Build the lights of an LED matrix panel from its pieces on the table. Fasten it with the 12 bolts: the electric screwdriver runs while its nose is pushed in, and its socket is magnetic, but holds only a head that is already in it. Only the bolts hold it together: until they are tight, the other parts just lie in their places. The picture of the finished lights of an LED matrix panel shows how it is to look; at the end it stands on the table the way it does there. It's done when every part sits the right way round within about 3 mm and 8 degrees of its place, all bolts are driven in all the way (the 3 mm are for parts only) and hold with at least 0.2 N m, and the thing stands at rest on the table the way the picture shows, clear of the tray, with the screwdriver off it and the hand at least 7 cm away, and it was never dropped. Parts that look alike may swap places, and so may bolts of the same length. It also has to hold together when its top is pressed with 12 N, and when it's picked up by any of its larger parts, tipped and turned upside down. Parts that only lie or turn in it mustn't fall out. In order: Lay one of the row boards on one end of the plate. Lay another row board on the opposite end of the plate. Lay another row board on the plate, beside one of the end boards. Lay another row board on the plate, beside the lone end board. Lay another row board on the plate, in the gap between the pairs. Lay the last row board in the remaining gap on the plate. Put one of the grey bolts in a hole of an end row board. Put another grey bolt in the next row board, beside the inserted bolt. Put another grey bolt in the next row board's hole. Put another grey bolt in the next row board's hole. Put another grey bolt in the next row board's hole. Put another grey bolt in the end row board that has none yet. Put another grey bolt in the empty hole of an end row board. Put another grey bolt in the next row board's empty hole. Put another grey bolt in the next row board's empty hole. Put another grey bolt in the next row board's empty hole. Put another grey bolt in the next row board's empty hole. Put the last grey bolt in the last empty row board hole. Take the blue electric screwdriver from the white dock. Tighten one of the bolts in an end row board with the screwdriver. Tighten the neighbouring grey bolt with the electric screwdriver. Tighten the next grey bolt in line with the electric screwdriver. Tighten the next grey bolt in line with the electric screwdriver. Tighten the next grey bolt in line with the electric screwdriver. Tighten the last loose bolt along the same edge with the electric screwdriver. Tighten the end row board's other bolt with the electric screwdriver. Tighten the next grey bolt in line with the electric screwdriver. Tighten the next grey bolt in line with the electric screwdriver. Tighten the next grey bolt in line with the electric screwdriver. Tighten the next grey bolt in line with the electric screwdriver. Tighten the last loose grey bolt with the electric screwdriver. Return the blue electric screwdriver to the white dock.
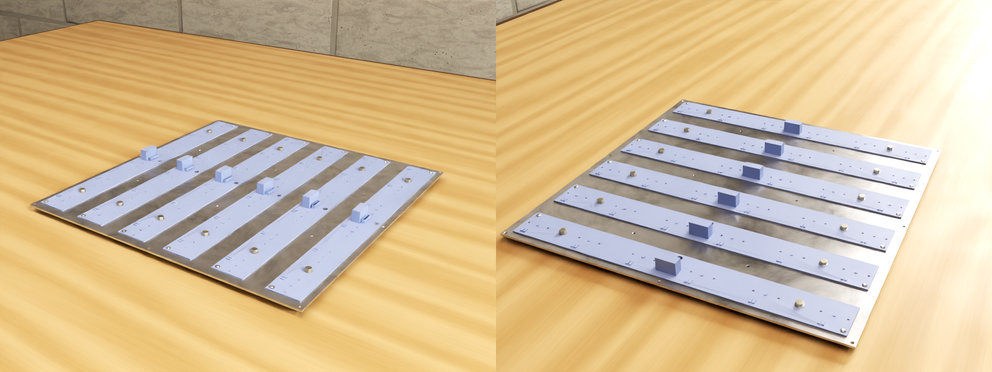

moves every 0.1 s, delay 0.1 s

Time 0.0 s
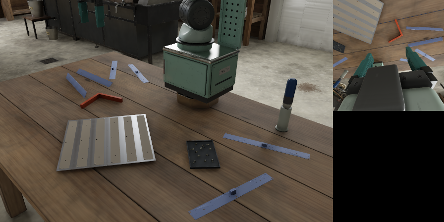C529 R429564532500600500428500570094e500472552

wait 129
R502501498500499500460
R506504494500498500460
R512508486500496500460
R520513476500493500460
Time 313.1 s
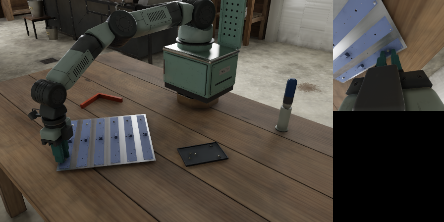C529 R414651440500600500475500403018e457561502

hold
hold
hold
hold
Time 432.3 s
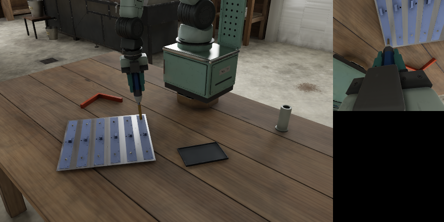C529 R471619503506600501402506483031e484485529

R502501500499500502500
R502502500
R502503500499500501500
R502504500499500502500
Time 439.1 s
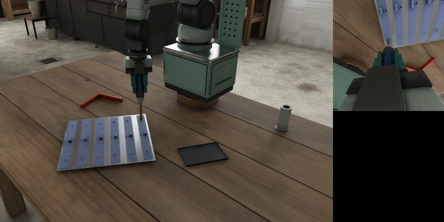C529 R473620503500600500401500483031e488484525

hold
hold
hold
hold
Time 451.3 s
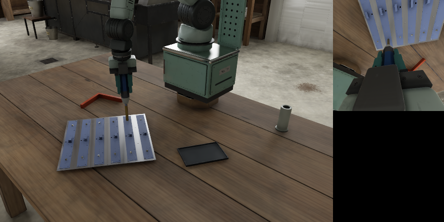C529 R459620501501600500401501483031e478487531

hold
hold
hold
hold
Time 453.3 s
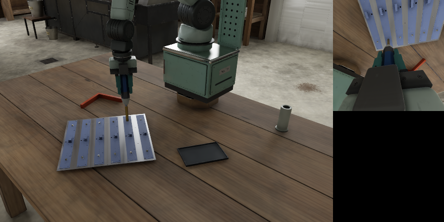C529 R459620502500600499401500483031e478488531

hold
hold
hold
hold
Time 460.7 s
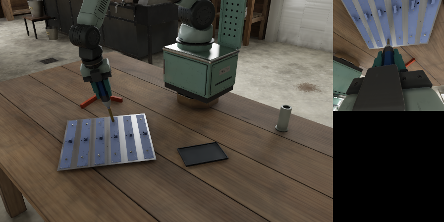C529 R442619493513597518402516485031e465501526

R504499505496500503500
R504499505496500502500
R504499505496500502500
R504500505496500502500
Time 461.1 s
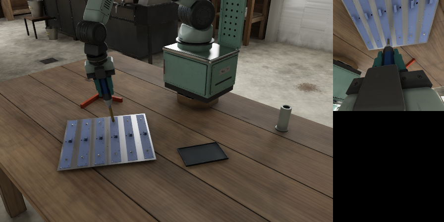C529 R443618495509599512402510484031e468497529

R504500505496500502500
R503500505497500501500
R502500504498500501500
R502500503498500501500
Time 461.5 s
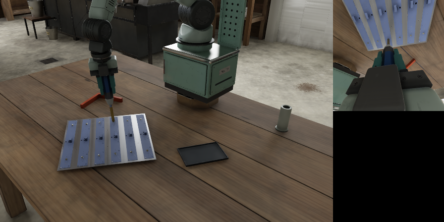C529 R445618497504600506402505483031e470493533

hold
hold
hold
hold
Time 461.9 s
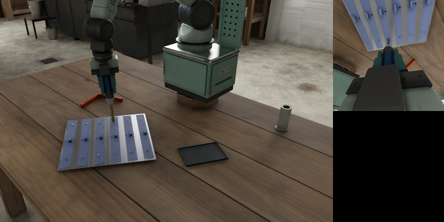C529 R445618498504600505402505483031e470493533

hold
hold
hold
hold
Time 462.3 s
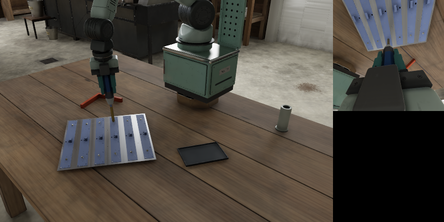C529 R445618498504600505402505483031e470493533

hold
hold
hold
hold
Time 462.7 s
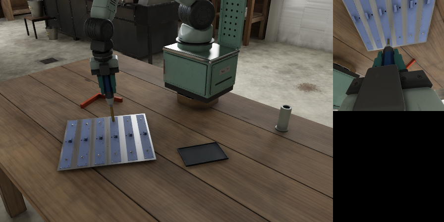C529 R445618498504600505402505483031e470493533

hold
R501501501500500500500
R502502502499500501500
R502503502
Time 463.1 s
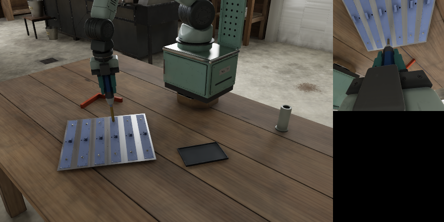C529 R445618498503600504401504483031e470493533

R502504502499500500500
R502504502499500500500
R502504502499500500500
R502505502499500500500
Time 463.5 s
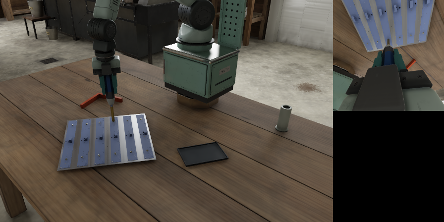C529 R446619499501600502401502483031e471492534

R502504502499500500500
R502504502499500500500
R502504502499500500500
R502504503
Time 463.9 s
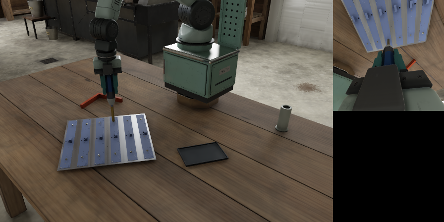C529 R446619499500600500401500483031e472491534

R501504502499500499500
R501505502
hold
hold
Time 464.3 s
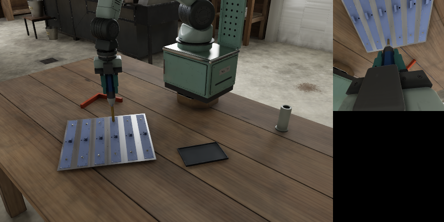C529 R446619499500600499401499483031e472491535

hold
hold
hold
hold
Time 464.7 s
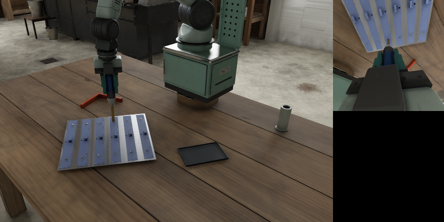C529 R446619500500600499401499483031e472491535

hold
R501506501
hold
R500499500500500500500
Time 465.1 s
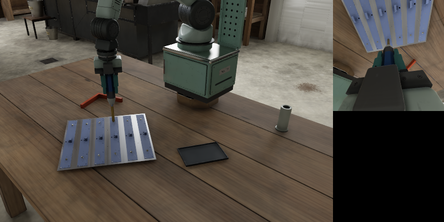C529 R446619499500600499401500483031e472491535

R501499500
hold
hold
hold
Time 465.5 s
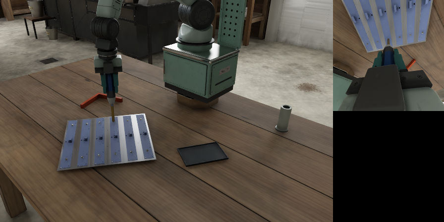C529 R446618499499600499401499484031e472491535

hold
hold
R501501501
R502500502
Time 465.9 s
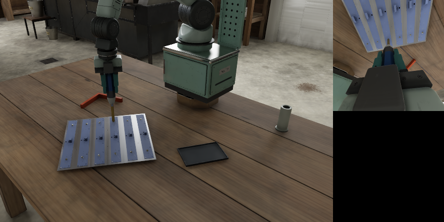C529 R446618499499600499401499484031e472491535

R502500502501499499500
hold
hold
hold
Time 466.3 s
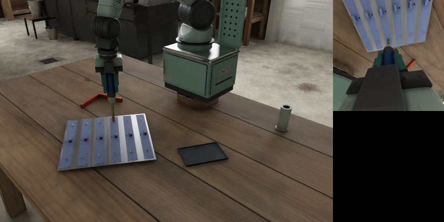C529 R446618500499600498401499483031e473490535

hold
hold
R501500501
hold
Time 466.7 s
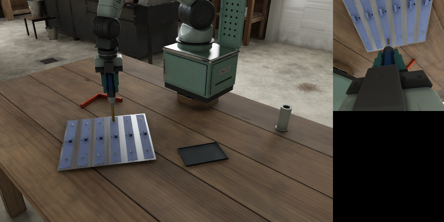C529 R446618500499600498401499483031e473490535

R501500501
hold
hold
hold
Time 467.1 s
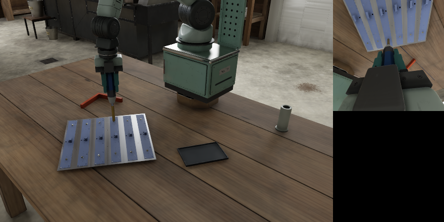C529 R447618500499600499401499483031e473490535

hold
hold
hold
R501498501
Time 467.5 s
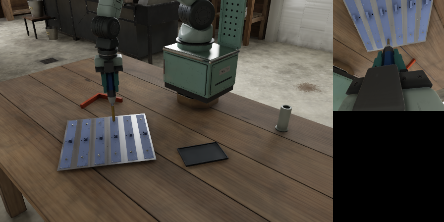C529 R447618500499600499402499483031e473490535

R501495500
R499494499
R497494498501500499500
R495496496503500498500
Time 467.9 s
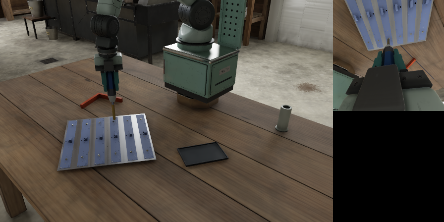C529 R447616500500600500402500483031e473489536

R493497493504500497500
R492499492506500496500
R491500491507500495500
R491501491507499495500
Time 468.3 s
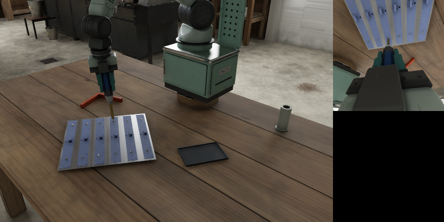C529 R443616497507599509402508483031e469494533

R491501491507499495500
R491502490507500495500
R491502490507500495500
R491502491507500496500
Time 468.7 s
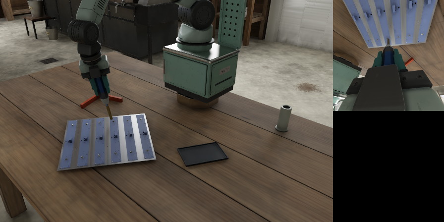C529 R439617493515597520403518484031e465502527

R492501492506501496500
R494502494505501497500
R496503497
hold
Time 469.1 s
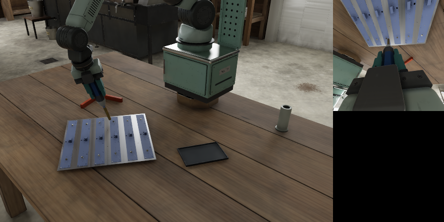C529 R437618490519595526404523486031e462507523

hold
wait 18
R501499500
R504500500
R507500500
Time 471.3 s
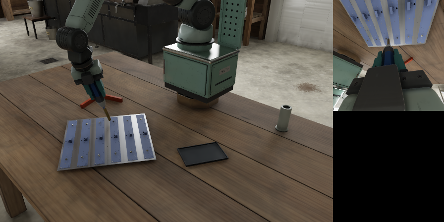C529 R437618490519595526404523486031e462508523

R508501501
R506501501501500500500
R503501501
R502501501
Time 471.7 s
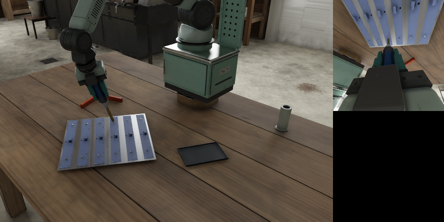C529 R440619490519595527404523486031e463507522

R501502501
hold
R499501500
hold
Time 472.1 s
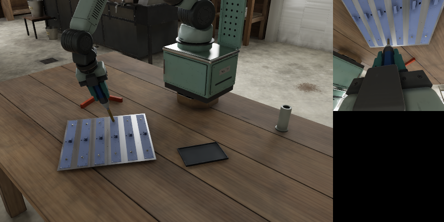C529 R440620491519595527404523486031e463507522

hold
R500499499
hold
R501499500499500501500
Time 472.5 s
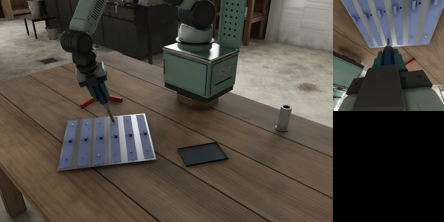C529 R440620491519594527404523486031e463507522

R502498502497500502500
R502498504496500502500
R502498504496500502500
R503498504496500503500
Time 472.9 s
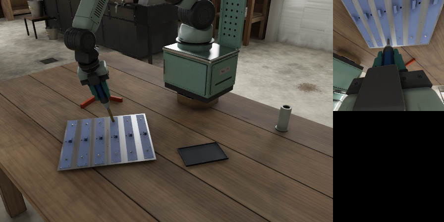C529 R441620492517596523403520485031e464505524

R504498504496500503500
R503498505496500502500
R503498505496500502500
R503498505496500502500
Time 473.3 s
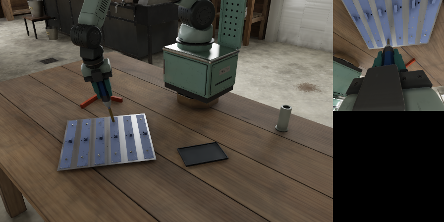C529 R442619494512598516402515484031e466500528

R504498504497500502500
R504497505497500502500
R503497505496500502500
R503498505496500502500
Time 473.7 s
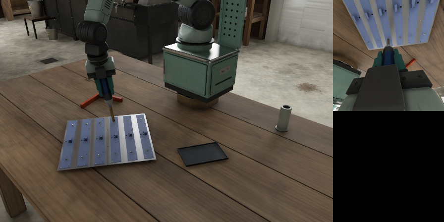C529 R444619496508599511402510483031e468497530

R503498504497500502500
R502499504498500502500
R502499503498500501500
R501499502
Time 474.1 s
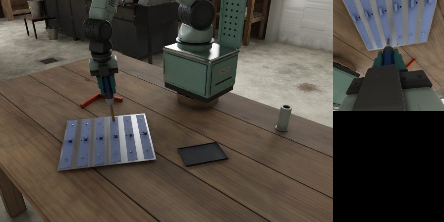C529 R445618498505600506402506483031e469494532

R501499501500500500500
hold
hold
hold
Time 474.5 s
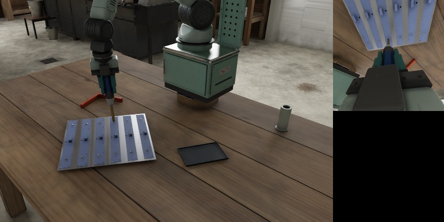C529 R445618498504600505402505483031e470493533

hold
hold
hold
hold
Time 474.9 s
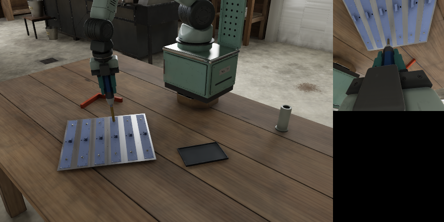C529 R445618498504600505402505483031e470493533

hold
hold
hold
hold
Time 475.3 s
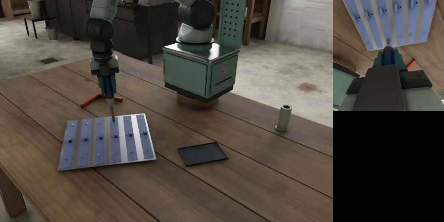C529 R445618498504600505402505483031e470493533

hold
R501500501500500500500
R501501502499500500500
R501502502499500500500
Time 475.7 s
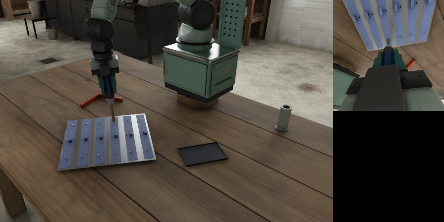C529 R445618498504600505402505483031e470493533

R502503502499500501500
R502504502499500501500
R502504502499500501500
R502504502499500501500
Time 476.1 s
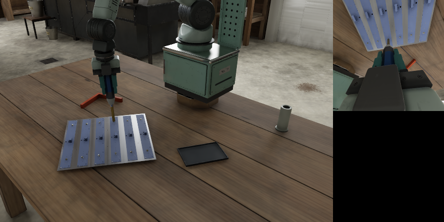C529 R446619499502600502402503483031e471492534

R501503502499500500500
R501503502499500500500
R501504502
R501504501500500500500
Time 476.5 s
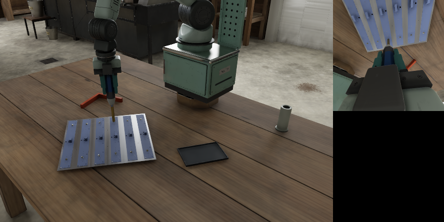C529 R446619499501600500401501483031e471492535

R501503502500500500500
hold
R501503501500500500500
hold
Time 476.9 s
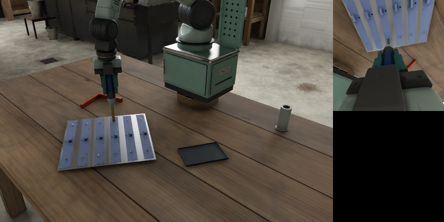C529 R446619500501600499401501483031e471491535

hold
R500504500
hold
hold
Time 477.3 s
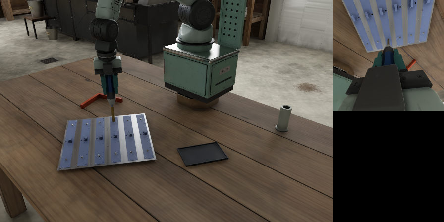C529 R446620500501600500401501483031e471492535

hold
hold
hold
hold
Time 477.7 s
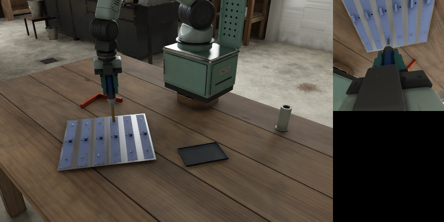C529 R446620500501600500401501483031e471492535

hold
R501504500
hold
hold
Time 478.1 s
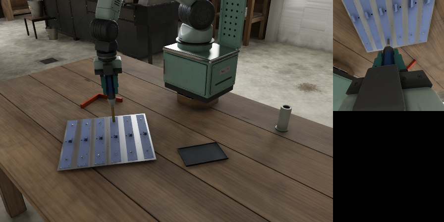C529 R446620500500600500401500483031e471492534

hold
R500504501
hold
hold
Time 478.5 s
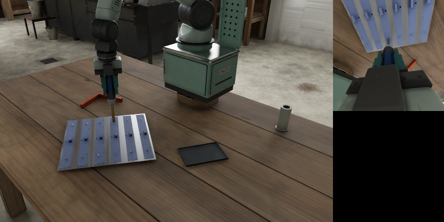C529 R446620500501600499401501483031e471492535

hold
hold
hold
hold
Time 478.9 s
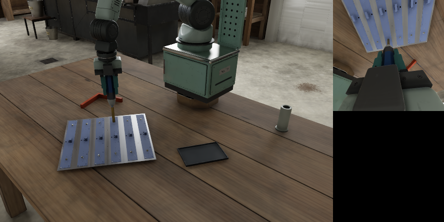C529 R446620500501600499401501483031e471492534

hold
hold
hold
hold
